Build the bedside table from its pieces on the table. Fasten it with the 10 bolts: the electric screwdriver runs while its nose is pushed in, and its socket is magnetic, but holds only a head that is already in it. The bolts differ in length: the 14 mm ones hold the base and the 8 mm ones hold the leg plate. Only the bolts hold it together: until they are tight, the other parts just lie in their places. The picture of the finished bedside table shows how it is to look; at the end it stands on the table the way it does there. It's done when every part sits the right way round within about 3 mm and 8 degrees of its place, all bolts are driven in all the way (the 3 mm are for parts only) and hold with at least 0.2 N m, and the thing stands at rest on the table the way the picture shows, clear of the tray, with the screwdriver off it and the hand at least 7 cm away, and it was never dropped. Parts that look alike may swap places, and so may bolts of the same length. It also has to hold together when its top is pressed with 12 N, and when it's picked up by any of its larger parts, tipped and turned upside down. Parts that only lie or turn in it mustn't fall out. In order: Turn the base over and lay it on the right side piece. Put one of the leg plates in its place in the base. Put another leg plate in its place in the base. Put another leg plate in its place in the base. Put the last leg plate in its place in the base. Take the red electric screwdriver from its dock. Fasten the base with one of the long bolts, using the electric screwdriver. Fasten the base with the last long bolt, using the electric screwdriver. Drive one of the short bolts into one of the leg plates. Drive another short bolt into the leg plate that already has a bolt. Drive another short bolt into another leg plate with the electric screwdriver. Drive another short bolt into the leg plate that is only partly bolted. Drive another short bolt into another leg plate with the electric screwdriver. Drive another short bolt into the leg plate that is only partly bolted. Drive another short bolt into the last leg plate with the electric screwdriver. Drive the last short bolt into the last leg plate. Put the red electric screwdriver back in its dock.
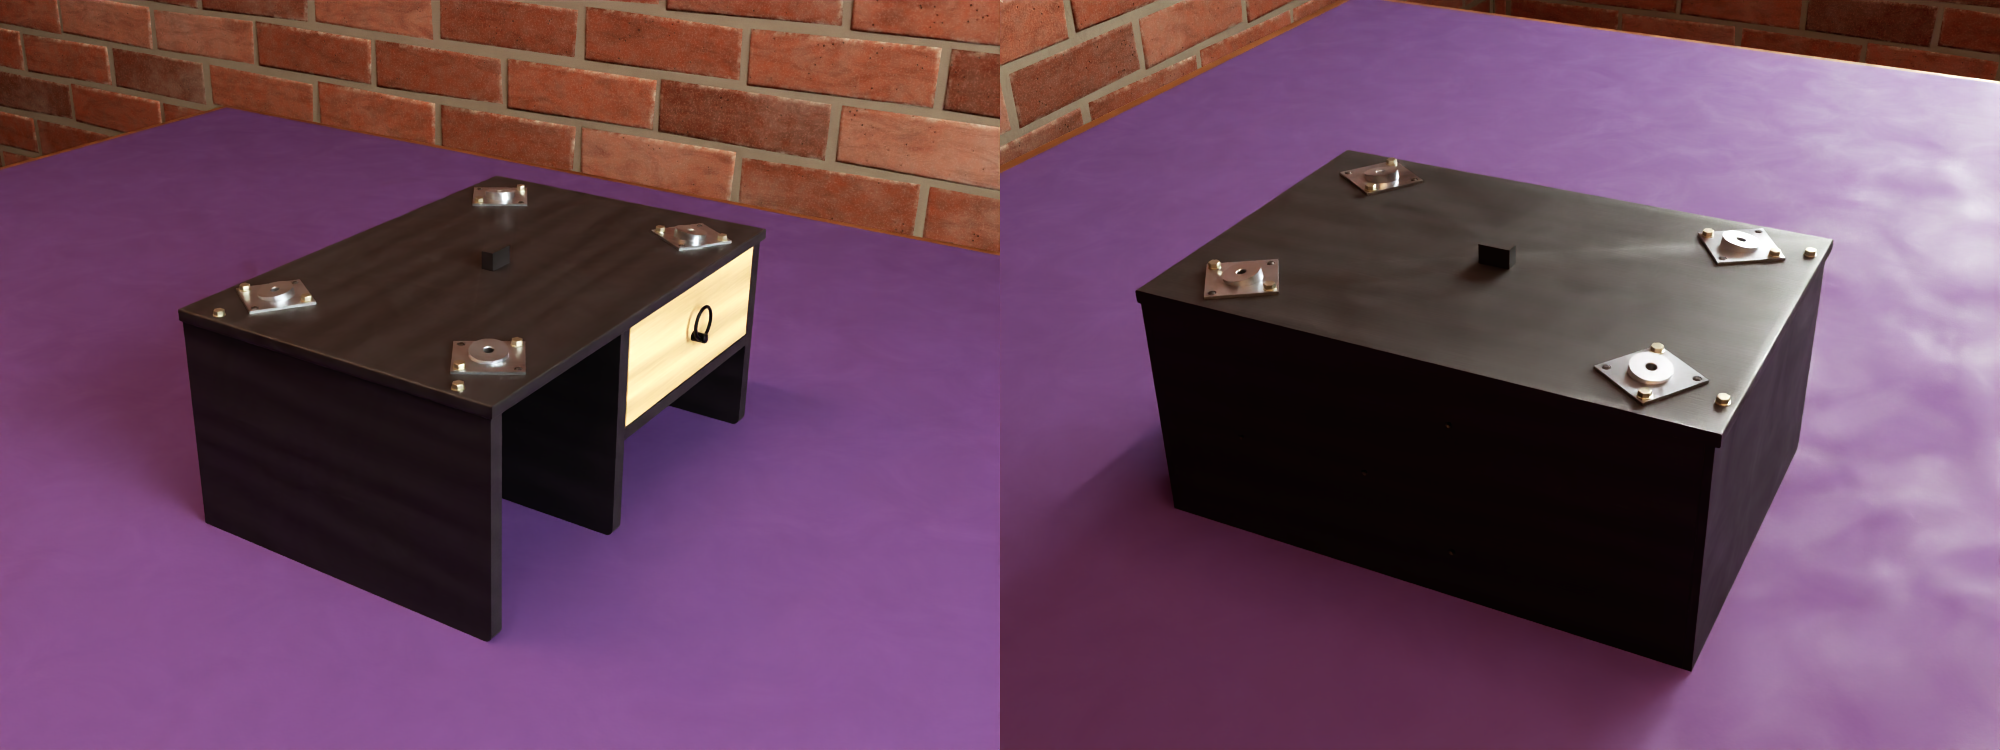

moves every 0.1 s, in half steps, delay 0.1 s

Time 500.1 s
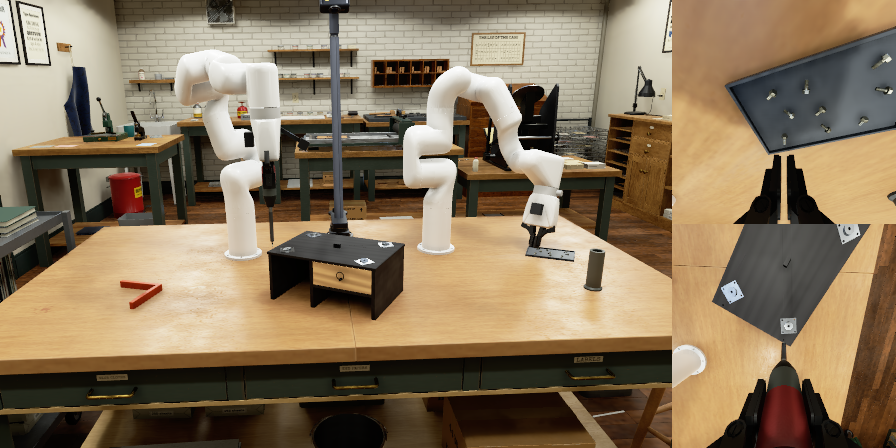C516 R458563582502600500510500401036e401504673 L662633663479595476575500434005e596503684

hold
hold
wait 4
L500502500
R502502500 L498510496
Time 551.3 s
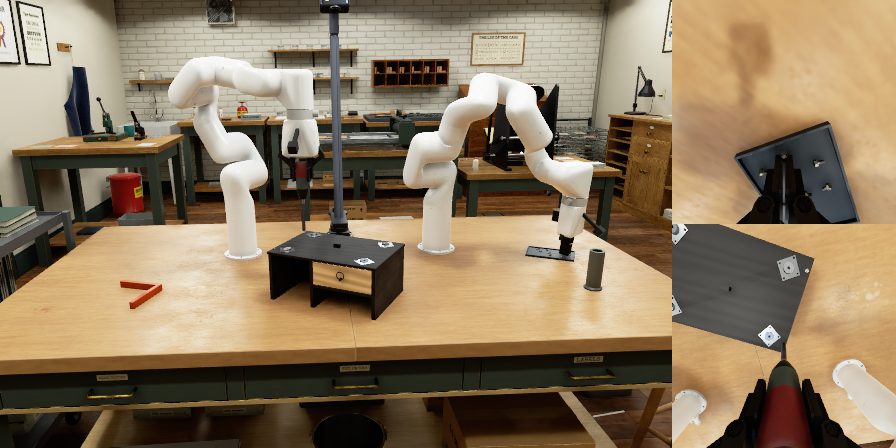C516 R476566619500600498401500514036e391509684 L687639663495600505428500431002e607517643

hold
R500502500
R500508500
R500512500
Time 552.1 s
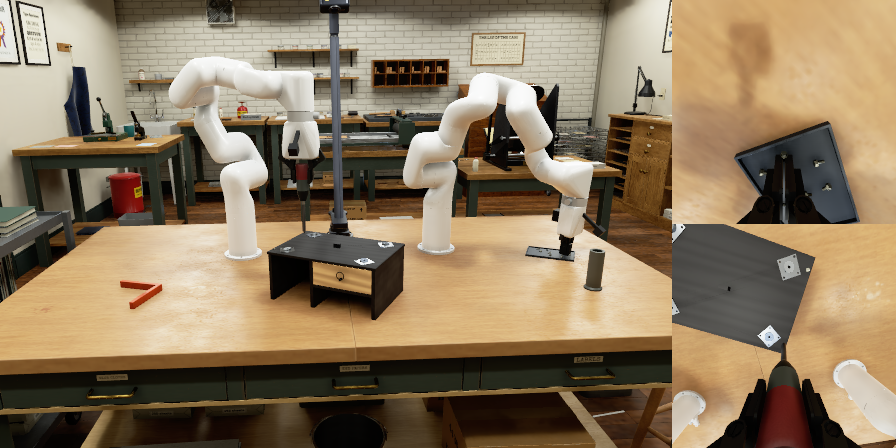C516 R476568619499600499401500514036e392508684 L687639663495600505428500431002e607517643

hold
hold
hold
Re518498525
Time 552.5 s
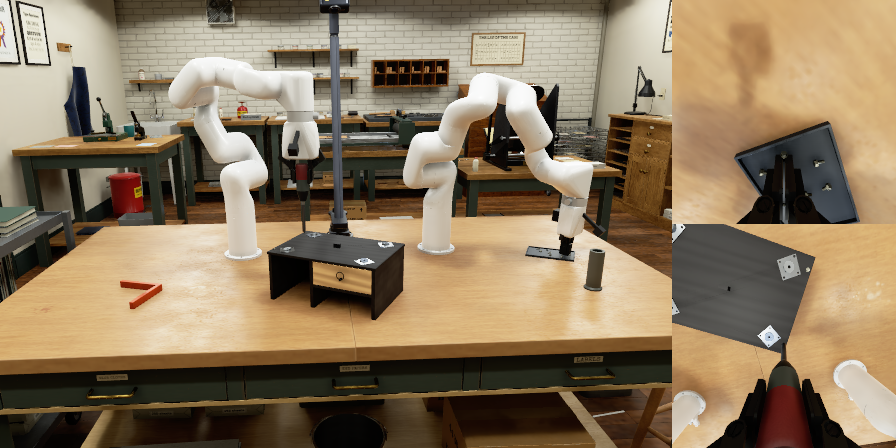C516 R476568619500600498401500514036e391509684 L687639663495600505428500431002e607517643

hold
R500512502
hold
R500512500
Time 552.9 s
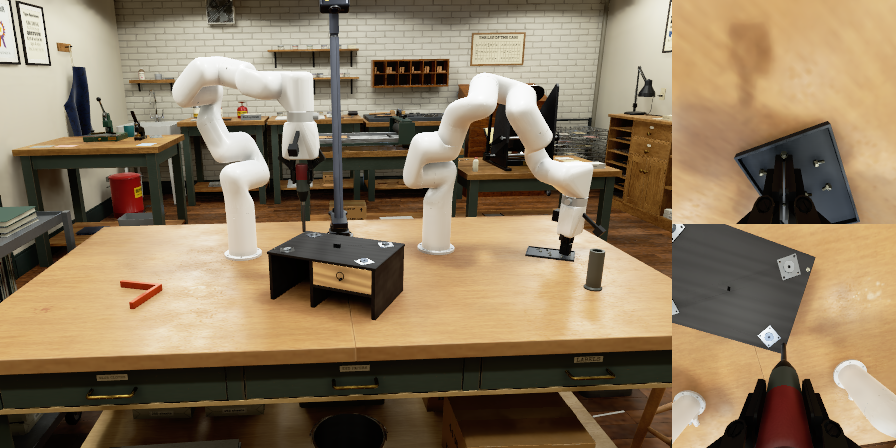C516 R476568619500600498401500514036e394508687 L687639663495600505428500431002e607517643

hold
R498512502
hold
hold
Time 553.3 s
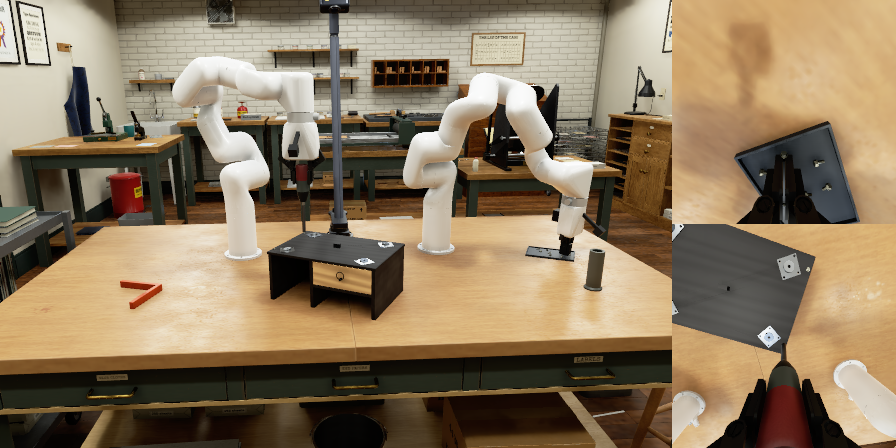C516 R476568619500600498401500514036e394508687 L687639663495600505428500431002e607517643

L498500498
R500512500 L498494498
L494482496500504502500
L487466487500508504500
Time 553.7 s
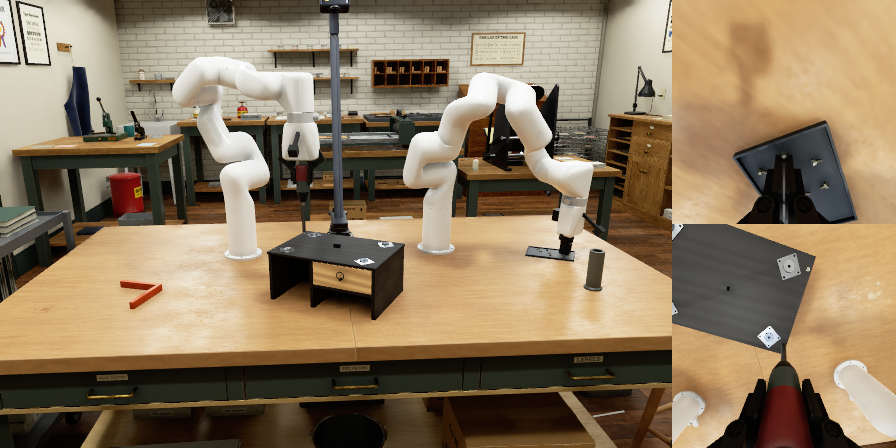C516 R476569619499600499401500514036e394508687 L687638663495600505427500431002e606516643

L472458472501516508500
L453460452503526516500
R498512502 L440462439503532520500e457482517
L437462427502536522500
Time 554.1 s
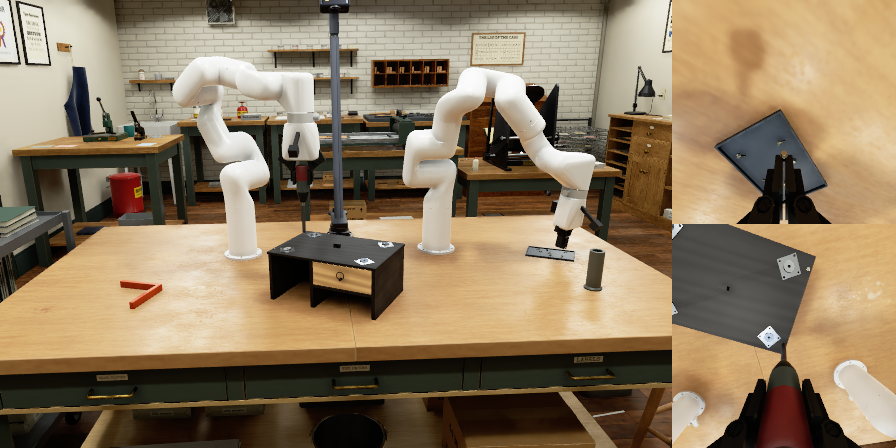C516 R476569619499600499401500514036e394508687 L677628653487599507416493446002e596510649

L438466423500536522500
L442472417498534522500
R500512502 L448478416498530522500
L448480412496530522500
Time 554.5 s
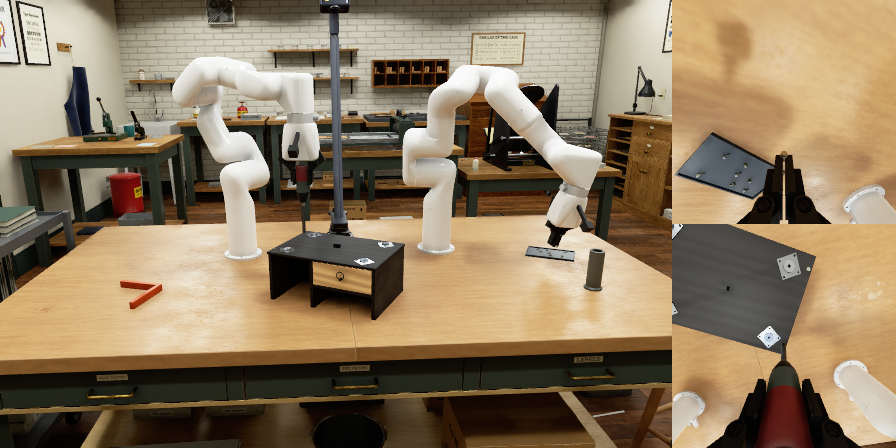C516 R476569619500600499401500514036e394508687 L666623638475596511408480466002e592508652

L446478414497530520500e493508483
L440478417494530522500
L432478423494532522500
R498512502 L425478432492530523500
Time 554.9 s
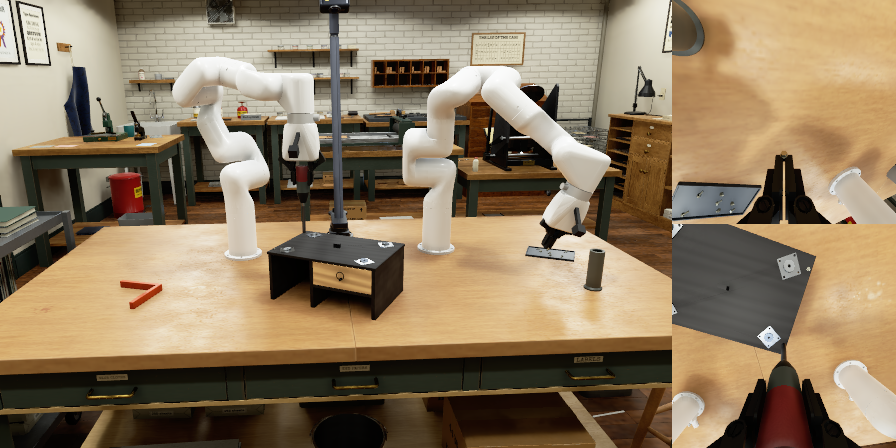C516 R476569619499600498401500514036e394508687 L654618620464592516407466488002e591509650

L421480436490530523500
L418482444490530523500
L414482445490532525500
L409482451488532527500e489504491
